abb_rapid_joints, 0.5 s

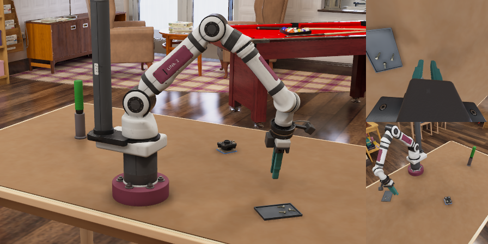R joints 74 38 101 7 57 134, 173 -357 82, 24 17 -96, 82 49 30, 16. Camera -1351 -843 701, 85 44 -28, 46 -89 1
MoveAbsJ [74.0,38.3,101.0,7.0,56.6,134.3], vmax, fine, tool0;
g_MoveTo 16.3;

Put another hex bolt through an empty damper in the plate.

MoveAbsJ [75.3,46.6,88.8,-12.0,62.7,158.8], vmax, fine, tool0;
